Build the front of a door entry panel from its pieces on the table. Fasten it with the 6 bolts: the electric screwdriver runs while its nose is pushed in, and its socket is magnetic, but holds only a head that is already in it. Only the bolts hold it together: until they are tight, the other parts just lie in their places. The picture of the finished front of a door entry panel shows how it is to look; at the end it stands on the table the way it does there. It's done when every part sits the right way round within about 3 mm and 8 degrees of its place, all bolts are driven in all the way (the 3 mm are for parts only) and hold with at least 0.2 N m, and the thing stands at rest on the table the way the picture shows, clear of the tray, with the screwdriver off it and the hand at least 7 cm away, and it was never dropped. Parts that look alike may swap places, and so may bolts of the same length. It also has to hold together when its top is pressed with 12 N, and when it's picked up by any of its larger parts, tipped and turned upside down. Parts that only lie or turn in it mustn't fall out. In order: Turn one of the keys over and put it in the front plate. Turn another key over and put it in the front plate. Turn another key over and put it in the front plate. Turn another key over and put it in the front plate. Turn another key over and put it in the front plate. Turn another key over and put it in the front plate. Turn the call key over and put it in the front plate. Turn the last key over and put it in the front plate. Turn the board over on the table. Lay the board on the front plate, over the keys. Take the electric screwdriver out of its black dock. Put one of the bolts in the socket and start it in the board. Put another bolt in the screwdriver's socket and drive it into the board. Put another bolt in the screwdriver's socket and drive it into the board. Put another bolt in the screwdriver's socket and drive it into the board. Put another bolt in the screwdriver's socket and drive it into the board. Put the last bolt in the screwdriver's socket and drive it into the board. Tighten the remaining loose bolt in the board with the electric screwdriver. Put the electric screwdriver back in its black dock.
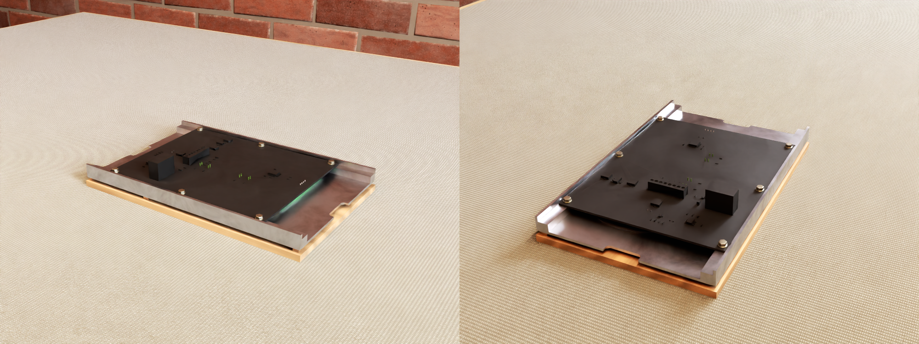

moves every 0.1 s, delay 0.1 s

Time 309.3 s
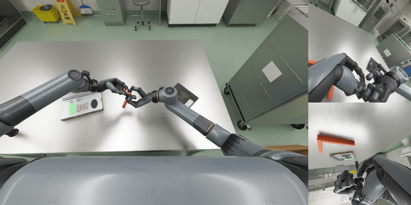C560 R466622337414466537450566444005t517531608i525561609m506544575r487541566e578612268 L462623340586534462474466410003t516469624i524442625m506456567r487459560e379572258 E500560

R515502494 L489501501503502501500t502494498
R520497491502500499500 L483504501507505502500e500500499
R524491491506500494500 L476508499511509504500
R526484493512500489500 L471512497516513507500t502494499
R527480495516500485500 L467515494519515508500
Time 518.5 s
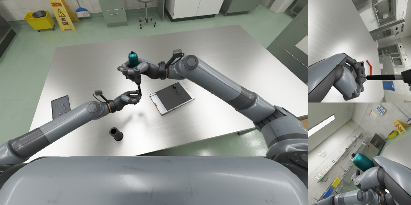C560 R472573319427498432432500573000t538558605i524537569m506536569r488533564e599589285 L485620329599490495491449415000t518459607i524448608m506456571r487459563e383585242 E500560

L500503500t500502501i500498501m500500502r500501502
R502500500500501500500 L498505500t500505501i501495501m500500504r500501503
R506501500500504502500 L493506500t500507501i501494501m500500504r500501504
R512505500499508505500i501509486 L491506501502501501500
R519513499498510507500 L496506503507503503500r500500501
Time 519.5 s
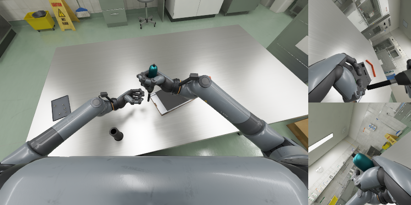C560 R489584319414483451451495587000t538558605i524537569m506536569r488533564e604602255 L490627333598508481484476404001t517466608i525442609m506456575r487460567e393599245 E500560

R535518497501503503500 L528508511526511512500
R533517497e501502473 L528508511526511512500
R530514497501500501500 L528508510525511512500
R526511498501499501500 L526507510525512512500
R520510499501498500500 L524506510525512511500
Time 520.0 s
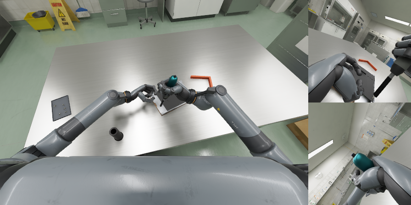C560 R506593318413480455456492589000t538558605i524537569m506536569r488533564e604603240 L505633338587540472463517408001t517466608i525442609m506456575r487460567e404605259 E500560

R516510499 L521505509524511510500e513500525
R512509498 L517504507521510509500
R509508498501499500500 L512503504518509508500
R505507498 L508501502514507506500
R502506499m500508491 L504500502511506505500
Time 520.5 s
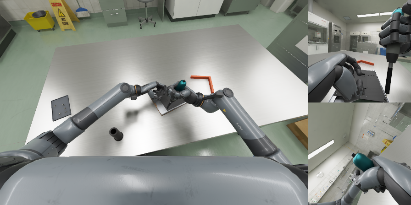C560 R514598318414480454454491589000t538558605i524537569m506536569r488533564e603604238 L514637342573564478442541430001t517466608i525442609m506456575r487460567e409605269 E500560

R500503500 L502500500508505504500
R499501500 L502500500506503502500
hold
L500499499
L499499499500500500500
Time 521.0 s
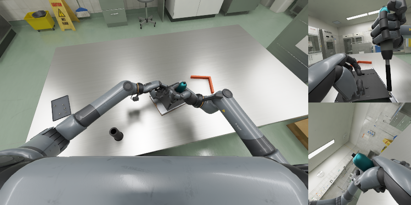C560 R514600317414480453454491588000t538558605i524537569m506536569r488533564e603604238 L515637343569570481436546438001t517466608i525442609m506456575r487460567e410604271 E500560

hold
L500500500
hold
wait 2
Rm500508490
hold
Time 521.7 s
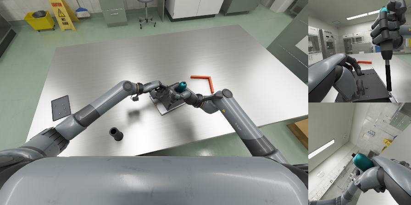C560 R514600317414480453454491588000t538558605i524537569m506536569r488533564e603604238 L515637343569570481436546438001t517466608i525442609m506456575r487460567e410604271 E500560

hold
hold
hold
hold
hold
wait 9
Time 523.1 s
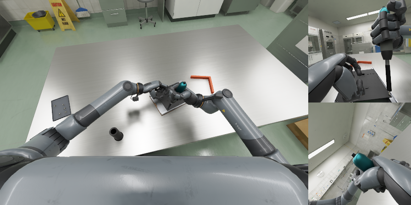C560 R514600317414480453454491588000t538558605i524537569m506536569r488533564e603604238 L515637343569570481436546438001t517466608i525442609m506456575r487460567e410604271 E500560

Ri501509488
hold
hold
hold
hold
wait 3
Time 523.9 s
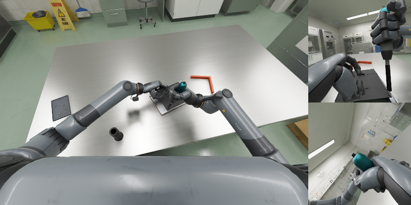C560 R514600317414480453454491588000t538558605i524537570m506536569r488533564e603604238 L515637343569570481436546438001t517466608i525442609m506456575r487460567e410604271 E500560

hold
hold
hold
Ri501509487
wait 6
R500500500500500499500
R500501501
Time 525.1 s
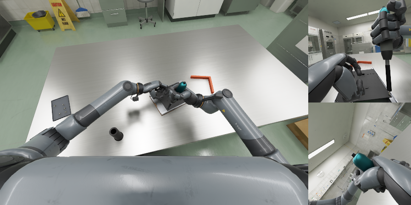C560 R514600318414480453454492588000t538558605i524537569m506536569r488533564e603604238 L515637343569570481436546438001t517466608i525442609m506456575r487460567e410604271 E500560

R501502501r499509491
R501503501
R501502500
R501501499
R501501499
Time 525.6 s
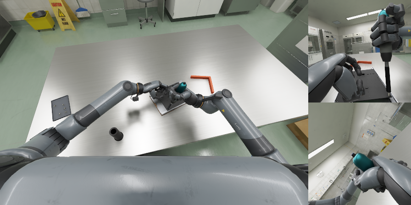C560 R514601318414480453454492588000t538558605i524537570m506536569r488533564e603604238 L515637343569570481436546438001t517466608i525442609m506456575r487460567e410604271 E500560

R501501500e503497502
R501500500r499509490
R501500500
R499500499500500498500
R492501498501500494500
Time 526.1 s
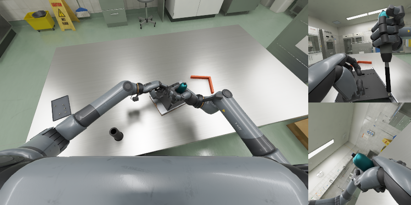C560 R514602318413482453454493588000t538558605i524537570m506536569r487533564e603603238 L515637343569570481436546438001t517466608i525442609m506456575r487460567e410604270 E500560

R486501498501500491500
R485501498501500490500
R485502498501500491500
R487502499501500492500
R490502500500500493500
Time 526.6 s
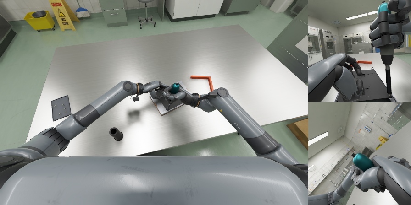C560 R507604317412495453453498588000t538558605i524537570m506536569r488533564e608600243 L515637343569570481436546438001t517466608i525442609m506456575r487460567e410604271 E500560

R495501499
hold
hold
hold
hold
R500499499500498499500
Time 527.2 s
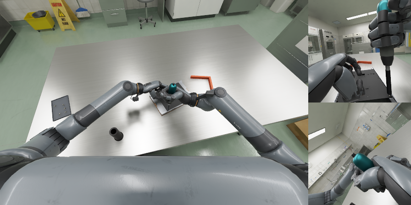C560 R506604317412498453453500588000t538558605i524537570m506536569r487533564e609598244 L515637343569570481436546438001t517466608i525442609m506456575r487460567e410604271 E500560

R502500496500490499500
R502500496500490500500
R500500501500502500500
R498500505500513500500
R496500506500518500500
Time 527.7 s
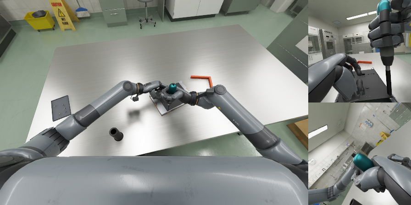C560 R506605317412498452452500588000t538558605i524537570m506536569r488533564e608599244 L515637343569570481436546438001t517466608i525442609m506456575r487460567e410604270 E500560

R496499505500513500500
R500499499500499500500e502498502
R503500494500487500500
R504500493500482500500
R503500496500487500500
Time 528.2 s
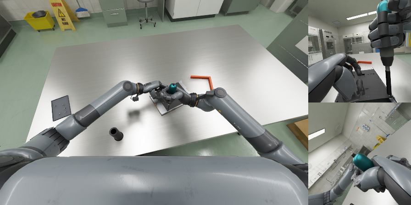C560 R507605316416497445445500584000t538559605i524537570m506536569r488533564e608599246 L515637343569570481436546438001t517466608i525442609m506456575r487460567e410604270 E500560

R500500501500501500500
R498500503500511499500
Rm500508489
R499500500500503500500
R500500501
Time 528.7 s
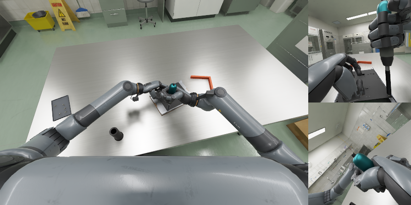C560 R506605317412498453453500588000t538559605i524537570m506536569r488533563e608599244 L515637343569570481436546438001t517466608i525442609m506456575r487460567e410604271 E500560

hold
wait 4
R500501500m500508490
R500503500500500501500
R500506500499500501500
R500506500
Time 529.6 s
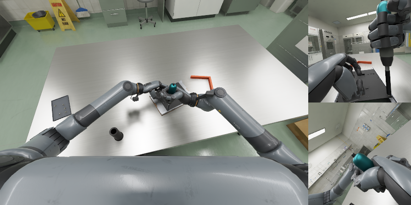C560 R506605318412497453453499588000t538559605i524537570m506536569r488533563e608599244 L515637343569570481436546438001t517466608i525442609m506456575r487460567e410604271 E500560

hold
hold
R500502500
R500499500499500501500
R501497500
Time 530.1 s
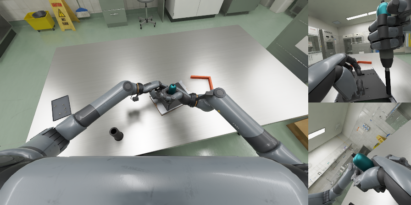C560 R506605317412498453453500588000t538559605i524537570m506536569r488533563e608599244 L515637343569570481436546438001t517466608i525442609m506456575r487460567e410604271 E500560

R504498502498500503500
R508499505496500505500
R513498508494500509500
R518497512492500512500
R520497513491500513500
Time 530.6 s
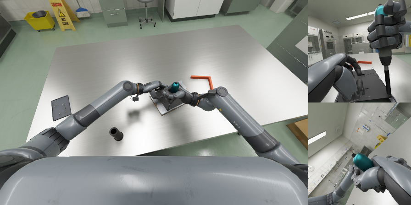C560 R510604320412487454453501588000t538559605i524537570m506536569r488533563e605602243 L515637343569570481436546438001t517466608i525442609m506456575r487460567e410604271 E500560

R520498513491500513500e490509500
R517499512492500512500
R513499509494500509500
R509498505496500506500e489508497
R505496503498500503500
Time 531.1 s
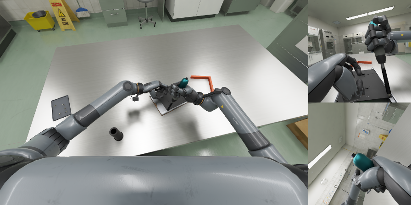C560 R519602326417464457453503588000t538559605i524537570m506536569r488533563e600606242 L515637343569570481436546438001t517466608i525442609m506456575r487460567e410604271 E500560

R502491501499500501500
R500487499
R495482496502500497500i501509486
R491479494504500494500
R493484495503500495500
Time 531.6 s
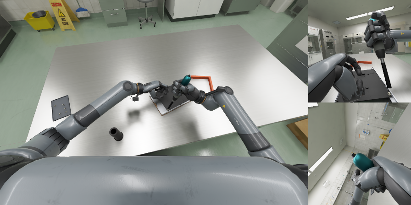C560 R518595325417464457453503588000t538559605i524537569m506536569r488533563e602605241 L515637343569570481436546438001t517466608i525442609m506456575r487460567e410604271 E500560

hold
hold
R500499500501500500500
hold
hold
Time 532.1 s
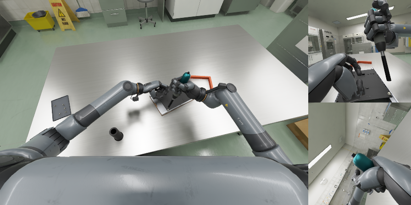C560 R517593324416467456453503588000t538559605i524537569m506536569r488533563e603604241 L515637343569570481436546438001t517466608i525442609m506456575r487460567e410604270 E500560

Rr499510491
hold
R500500500
hold
hold
hold
hold
hold
Rm500508491
hold
hold
hold
hold
hold
hold
Rm500508490
hold
hold
hold
hold
hold
hold
Ri501509487
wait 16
R499498499 L493499499500499500500
R499495499 L480497498499496501500
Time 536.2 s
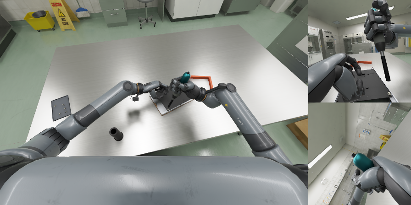C560 R517593324416467456453503588000t538559605i524537570m506536569r488533563e602604241 L512637343569570482437546437001t517466608i525442609m506456575r487460567e409604270 E500560

R499493498501499498500 L466499497497490503500
R498492497502498497500 L454502494494482505500
R497492496502497497500 L448504492493478506500
R497492496502497497500 L447503492493477506500e480496450
R496491495503496496500 L448503493493477506500
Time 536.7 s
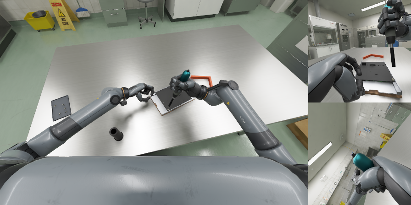C560 R516589323417471452450502586000t538559605i524537570m506536569r488533563e605602243 L489638340566575496456533416001t517466608i525442609m506456575r487460567e395599251 E500560

R496491495503496496500 L447503494493478506500
R496491495503496496500 L447502494493479505500
R495491494503496496500 L446502495494479505500
R495490494503496497500 L446502495494480506500
R495491494503497497500 L445503494493481506500
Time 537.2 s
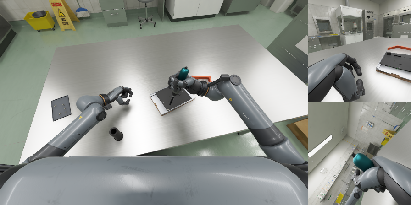C560 R514585320419479445443501582000t538559605i524537570m506536569r488533563e608599247 L460639338557582510490519402001t517466608i525442609m506456575r487460567e395600226 E500560

R495491494503497496500 L445504494494481505500
R496491495503497496500m500507489 L446503494494481505500
R496491495503497497500 L445502493494482505500
R496492495503497498500 L445502494494483505500
R496492496502497498500 L444502495494483505500
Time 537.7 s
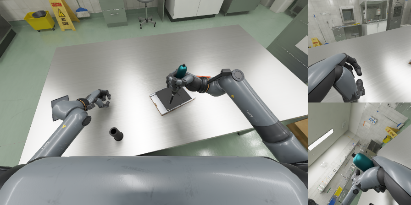C560 R512580317422487439438500579000t538559605i524537569m506536569r488533563e610597250 L428640334543588518525508403001t517466608i525442609m506456575r487460567e398597213 E500560

R496492497502498497500 L444502495494483505500
R497493497502498497500m500508490 L445502495494484505500
R497494497502498498500 L446501496494484505500
R497493497502498498500 L447500497495485505500
R497493497502498498500 L448499497495485505500
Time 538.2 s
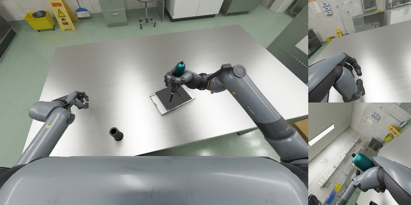C560 R510577315424491436436500577000t538559605i524537569m506536569r488533563e611595253 L401640332531593520549502413001t517466608i525442609m506456575r487460567e398596210 E500560

R498494498502499498500 L447498496495485504500
R498494498502499498500 L447498497495485504500
R498494498 L446498498495486505500
R498495498502499499500 L446497498495486505500
R498495498502498499500 L450498497495487504500
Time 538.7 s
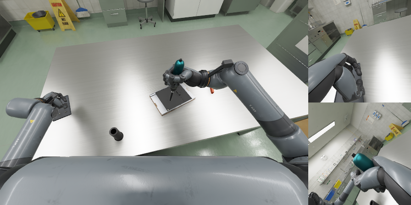C560 R509574314425495434434500575000t538559605i524537569m506536569r488533563e612593254 L369639330518597517572499431001t517466608i525442609m506456575r487460567e395596215 E500560

R499495498502498498500 L456499498496488503500
R499496498 L463500499497491503500e492496511
R499496499501499499500 L471502499498495503500
R499496499502499499500 L479504499499497502500
R499497499502499498500 L484506499
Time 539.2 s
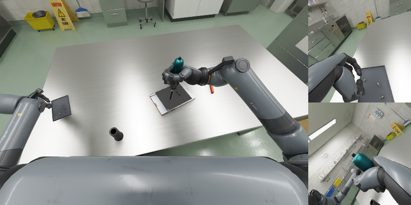C560 R508573314426497432432499574000t538559605i524537569m506536569r488533563e612592257 L353640329513598515580499440001t517466608i525442609m506456575r487460567e392594220 E500560

L490505499
R500499500
hold
L500500500
hold
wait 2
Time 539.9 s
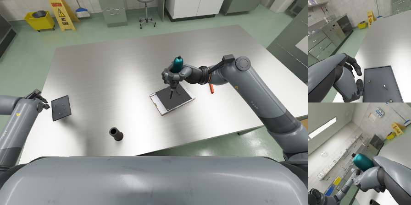C560 R508572314427498432432500573000t538559605i524537569m506536569r488533563e612592257 L350642329512598515580499440001t517466608i525442609m506456575r487460567e392594221 E500560

hold
hold
Rm500508491
hold
Ri501509486
hold
hold
hold
hold
hold
Rm500508490
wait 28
Ri501509487
Rm500507489
hold
hold
hold
hold
hold
hold
Rm500508490
hold
hold
hold
hold
L501503501500501500500
L503509503500503500500
Rr499509491 L504513505500503500500
L503514505500503500500
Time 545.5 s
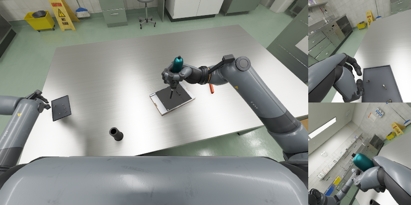C560 R508572314427498432432500573000t538559605i524537569m506536569r488533563e612592257 L351644330513598515579499438001t517466608i525442609m506456575r487460567e392595222 E500560

L502513503500503500500
L502511502
L500508501
L500506500
L500504499
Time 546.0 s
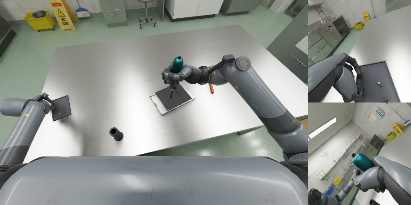C560 R508572314427498432432500573000t538559605i524537569m506536569r488533563e612592257 L351650331513598514577499436001t517466608i525442609m506456575r487460567e393596223 E500560

hold
hold
L500500500
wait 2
L500502500
L500504500
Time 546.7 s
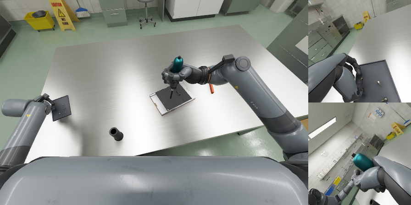C560 R508572314427498432432500573000t538559605i524537569m506536569r488533563e612592257 L351651331513598514577499436001t517466608i525442609m506456575r487460567e393597223 E500560

L500504499
Rm500508491 L500503499
hold
L499503500
Lt499500501
Lt499500501
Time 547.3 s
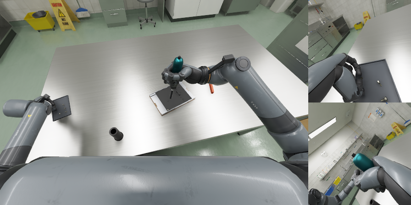C560 R508572314427498432432500573000t538559605i524537570m506536569r488533564e612592257 L351652332513598514577499436001t518466607i525441609m506456575r487460567e393597224 E500560

Li500499500
R499499500 Li500501500
Lt500498500i500503499m500500499r500500499
Rm500508490 Lt500496499i499504498m500500497r500500497
hold
Lt500498500m500500497r500500497
Lt500499500i500501500m500500497r500500497
Lt500499500i500501500m500500497r500500497
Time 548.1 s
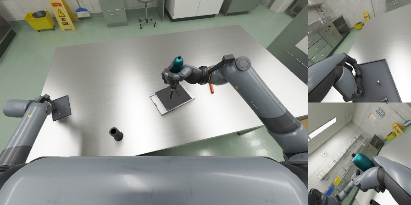C560 R508572313427498432432500573000t538559605i524537570m506536569r488533564e612592257 L351652332513598514577499436000t518462606i525445607m506456571r487460563e393597224 E500560

Lt500498500i500502500m500500497r500500497
Lt500499500i500501500m500500497
Lt500498500i500501500m500500497r500499498
L500501499i500501500m500500497
L500499499r500499499
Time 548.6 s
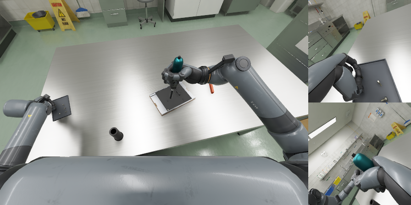C560 R508572313427498432432500573000t538559605i524537570m506536569r488533564e612592257 L351652331513598514577499436000t518460605i525447607m506456566r487459559e393597224 E500560

L500497500i500502500r500499499
L500494500
L501492500i500502499
Lt500498500
L500498500
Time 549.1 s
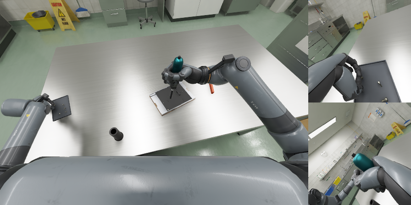C560 R508572313427498432432500573000t538559605i524537570m506536569r488533564e612592257 L352650331513598514577499436000t518460606i524448608m506456565r487458558e393596223 E500560

Li500502499m500500501
hold
hold
hold
Ri501509486
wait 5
Rm500507489
hold
hold
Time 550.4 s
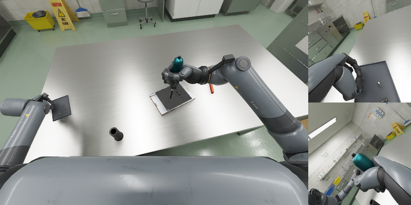C560 R508572313427498432432500573000t538559605i524537569m506536569r488533563e612592257 L352650331513598514577499436000t517460606i524447608m506456566r487458558e393596223 E500560

hold
hold
hold
hold
hold
Rm500508490
hold
hold
hold
hold
Lt501498499
hold
hold
Ri501509487
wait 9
Rm500508491
hold
hold
hold
